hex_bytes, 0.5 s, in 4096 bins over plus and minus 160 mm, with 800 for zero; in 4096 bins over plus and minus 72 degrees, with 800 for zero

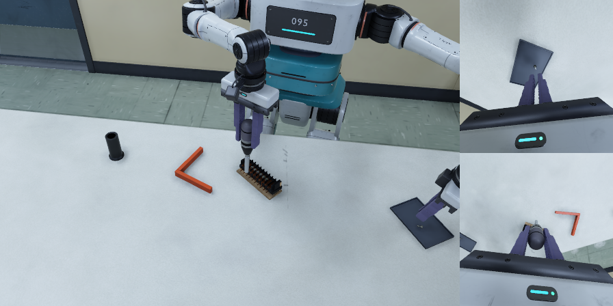R 45 715 774, 0 100 0, -80 0 60, 35. L 515 901 683, -21 97 16, -61 0 -79, 9. Base. Camera 961, 0 70 71, 100 0 0

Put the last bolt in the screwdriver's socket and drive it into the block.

800800800800800800CCF8267EE8727F68007DCED5800800800
